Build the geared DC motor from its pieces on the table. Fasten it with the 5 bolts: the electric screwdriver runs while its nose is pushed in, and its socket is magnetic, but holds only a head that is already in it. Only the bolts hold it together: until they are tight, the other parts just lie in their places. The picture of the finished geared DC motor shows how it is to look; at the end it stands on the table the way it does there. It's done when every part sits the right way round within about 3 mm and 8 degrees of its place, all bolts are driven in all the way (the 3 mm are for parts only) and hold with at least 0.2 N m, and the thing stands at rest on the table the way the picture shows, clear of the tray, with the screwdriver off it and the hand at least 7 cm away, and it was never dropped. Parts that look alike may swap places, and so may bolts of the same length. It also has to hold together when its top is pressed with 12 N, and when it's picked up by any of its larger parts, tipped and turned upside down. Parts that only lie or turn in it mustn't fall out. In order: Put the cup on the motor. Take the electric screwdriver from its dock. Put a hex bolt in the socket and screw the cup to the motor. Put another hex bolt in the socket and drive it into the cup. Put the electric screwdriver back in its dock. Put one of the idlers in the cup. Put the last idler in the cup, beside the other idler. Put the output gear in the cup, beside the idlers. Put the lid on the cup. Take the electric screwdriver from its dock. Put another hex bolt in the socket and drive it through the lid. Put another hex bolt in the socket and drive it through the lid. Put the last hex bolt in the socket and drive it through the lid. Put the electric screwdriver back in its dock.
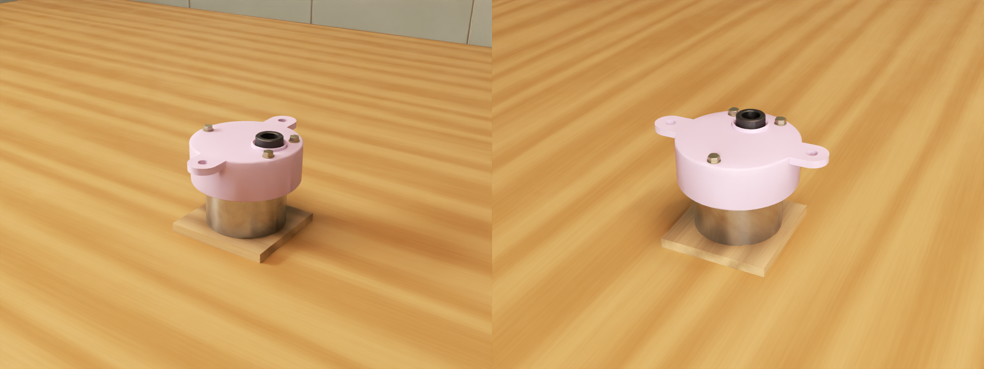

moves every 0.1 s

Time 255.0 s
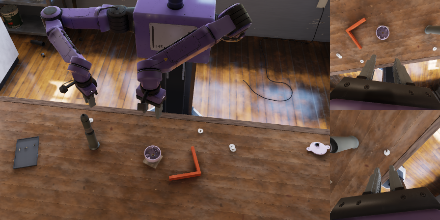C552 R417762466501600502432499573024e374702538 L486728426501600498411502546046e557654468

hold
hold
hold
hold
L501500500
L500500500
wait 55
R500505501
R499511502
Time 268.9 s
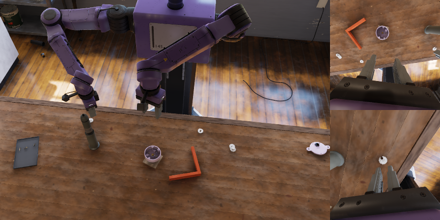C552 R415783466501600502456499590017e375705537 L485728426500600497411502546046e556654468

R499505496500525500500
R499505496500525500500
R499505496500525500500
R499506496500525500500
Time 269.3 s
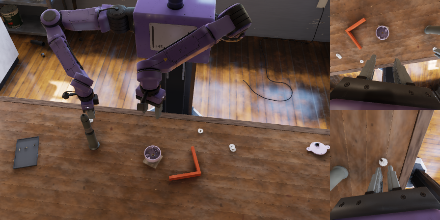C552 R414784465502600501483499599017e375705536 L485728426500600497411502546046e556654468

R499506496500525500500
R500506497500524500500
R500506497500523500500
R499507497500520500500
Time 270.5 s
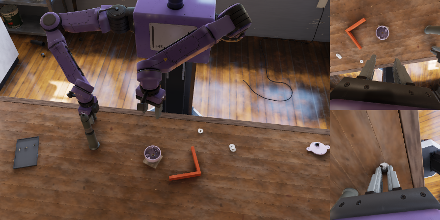C552 R414791463502600500526499597017e375706532 L485728426500600497411502546046e556654468

R500502500
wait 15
R500501500
R500499500
hold
R500498500
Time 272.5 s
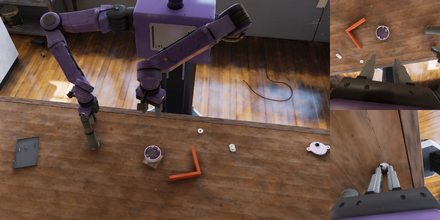C552 R413791463502600500526499597017e375706532 L485728426500600497411502546046e556654468

hold
R501499500500500500494
hold
R500500500500500500497
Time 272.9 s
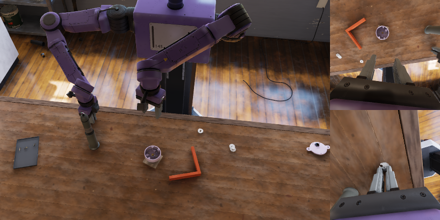C552 R414791463502600500526499597011e375706532 L485728426500600497411502546046e556654468

hold
R500500500500500500497
hold
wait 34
L501500500500500500478
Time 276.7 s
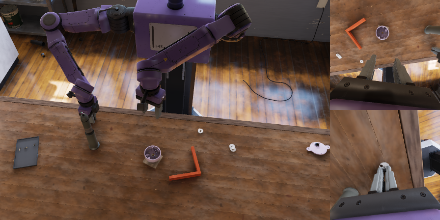C552 R414791463502600500526499597009e375706532 L485728426500600497411502546046e556654468

R500497500 L504502500500497500500
R500493500 L509505500500494500500
R504485499500499500500 L518511500500487500500
R508476497500497500500 L527517501500480500500
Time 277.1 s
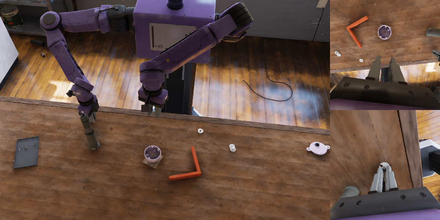C552 R414788462502600500525499597009e375706533 L488730426501600497408502538024e558654468

R517468495500495500500 L537524500500472500500
R526462492500493500500 L544529500500466500500
R537463489500490500500e503499475 L550532500500463500500
R545467485500489500500 L552532501500461500500
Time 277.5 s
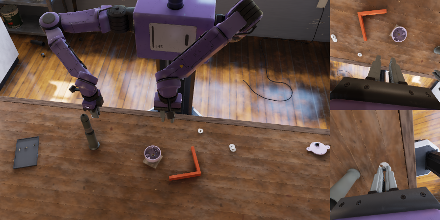C552 R423777460502600500517500599009e375704530 L502739425501600498400502502024e565650470

R551475481500488500500e509502454 L553533501500461500500e519490509
R554483477501487500500 L552532501500461499500
R555491473501487500500 L552533501500461499500
R554496469500487500500 L551533501500461499500
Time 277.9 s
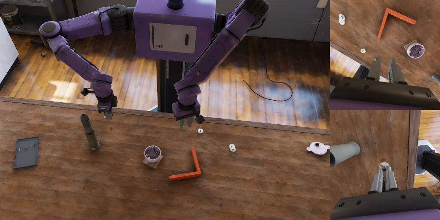C552 R440771452502600501503499600009e379705513 L519750426503600499409502459024e571647473

R553497465500488500500e529503441 L552532500500461500500
R552498462499488499500 L552532500500461500500
R552497460499487499500 L552532500500461500500
R551498459499487499500 L551533500500461499500
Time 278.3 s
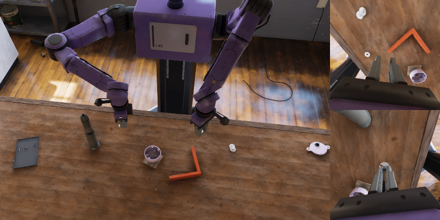C552 R457770440502600502489499599009e389705494 L536760425503600500435502424024e573646474

R551497460499487500500e543503453 L551533500500461499500
R551497460499488500500 L552532500500461499500e504507496
R552497461499487500500 L551531500500462500500
R552496460499487499500e552504464 L550529500500463500500
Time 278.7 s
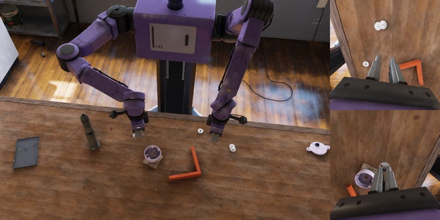C552 R473769428502600502475498597009e404706479 L553771425503600501473502404024e575648473

R551498461499488499500 L544528501500468500500
R548499463499489499500 L537525501500473499500
R540502468499490500500e547507480 L526519500500482499500
R532506475499492500500 L515514500500489499500
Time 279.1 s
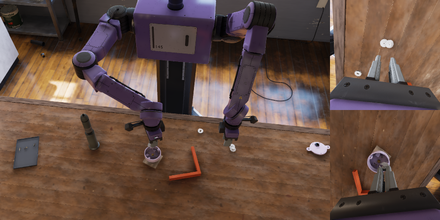C552 R488769417502600503463498593009e421707470 L565779425503600503502503400024e577652470

R520512483 L507508500
R511514490499497499500 L502503500499498500500
R503513495
R500511498
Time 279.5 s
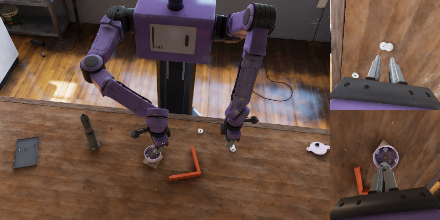C552 R493773413502600502460499591009e428710468 L566780425503600502505502400024e577653469

R499507499499500500500 L500500501500500500500
hold
hold
hold
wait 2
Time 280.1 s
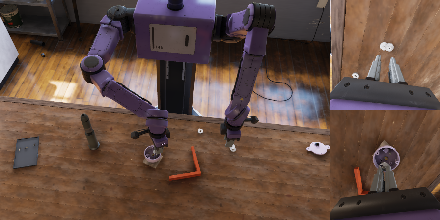C552 R492775413502600502460499592009e428711468 L566780426503600502505502400024e577653469

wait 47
R500501501
hold
R501503501500501500500
R501504501
R501504502
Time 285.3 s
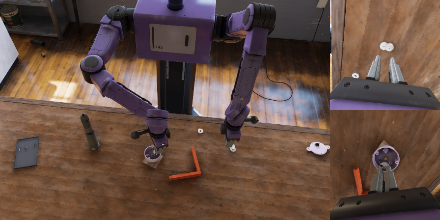C552 R493776413502600501460499592009e428711468 L566780426503600502505502400024e577653469

R501503501
hold
R500501501
hold
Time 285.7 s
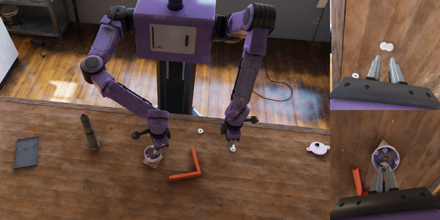C552 R493776414502600502460499592009e428711468 L566780426503600502505502400024e577653469

R499501500
hold
R500501499
R501501500
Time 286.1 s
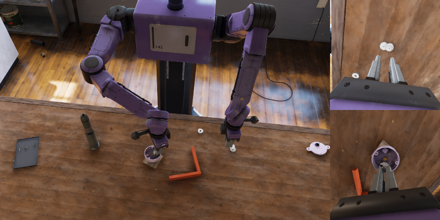C552 R493777413502600502461499592009e428711468 L566780426503600502505502400024e577653469

hold
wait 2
R499501500
hold
R500501500
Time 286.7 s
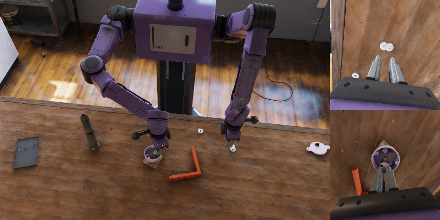C552 R493777413502600501460499592009e428712468 L566780426503600502505502400024e577653469

hold
hold
hold
hold
R500500500
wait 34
R500501500
hold
R500502500
hold
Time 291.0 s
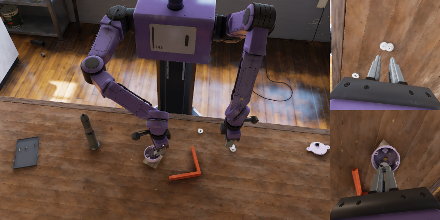C552 R493778413502600501461499592009e428712468 L566780426503600502505502400024e577653469

R501501500
hold
R501500500500500500506
hold
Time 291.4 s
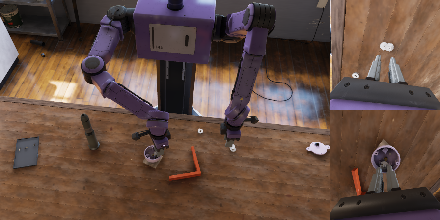C552 R493778413502600502461499592015e429712468 L566780426503600502505502400024e577653469

hold
hold
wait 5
R499497501
R500494501
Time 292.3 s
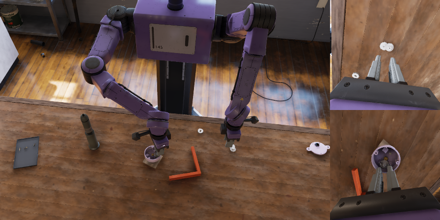C552 R493778413502600502461499592015e429712468 L566780426503600502505502400024e577653469

R503488502
R507483504
R511481505
R512483505e505493498
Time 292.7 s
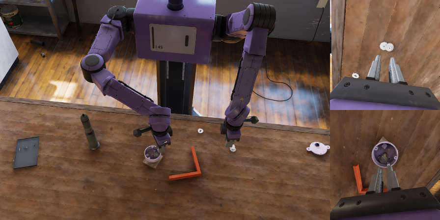C552 R495773415502600501461500592015e429709467 L566780426503600502505502400024e577653469

R509488503
R505494502
hold
hold
hold
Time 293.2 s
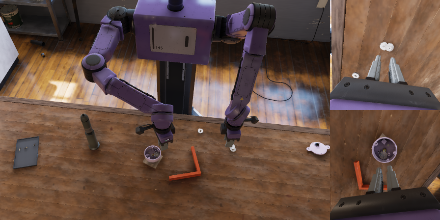C552 R497770415502600502461499592015e430708467 L566780426503600502505502400024e577653469

hold
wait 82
L500500500500499500495
L500500500500498500500
L501500499500495500500
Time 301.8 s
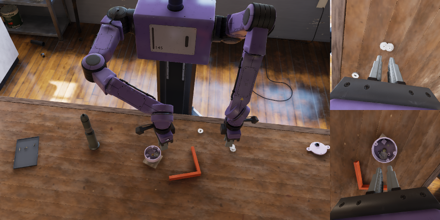C552 R497770415502600502461499592015e430708467 L566780426503600502506502400019e577653469

L502501498500490500500
L503502498500485500500
L504503497500480500500
L505503497500477500500
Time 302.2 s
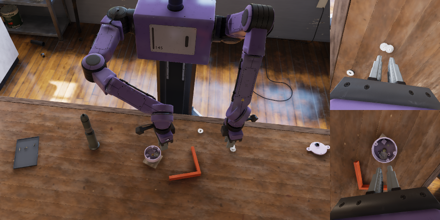C552 R497770415502600502461499592015e430708467 L567781425502600502523502403019e576654469

L505504497500475500500
L505504497500475500500
L505504497500475500500
L505503496500475500500
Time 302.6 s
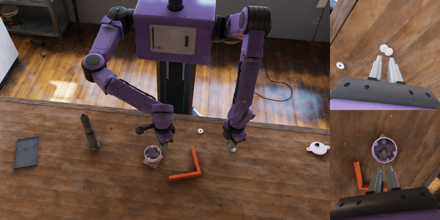C552 R497770415502600501461499592015e430708467 L569782424502600503549502413019e574655468

L504503496500475500500
L505504497500474500500
L505504497500474500500
L505504497500475500500
